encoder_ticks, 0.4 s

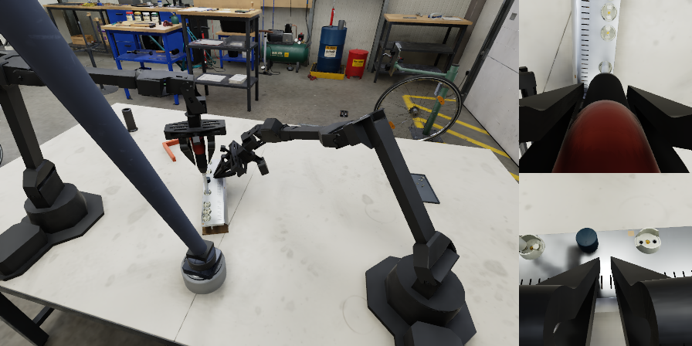R joints 55 42 71 49 52 95, 306 88 52, -27 65 -71, 92 38 0, 8. L joints 66 10 88 1 80 89, 224 91 166, -1 -3 -100, -40 92 -2, 35. Camera -310 -211 571, 77 20 -60, 26 -97 1
2672,2523,2855,2610,2634,3134,8,2800,2162,3053,2060,2962,3064,35

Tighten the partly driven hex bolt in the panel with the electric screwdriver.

2672,2523,2855,2610,2634,3134,8,2800,2166,3054,2060,2959,3064,24
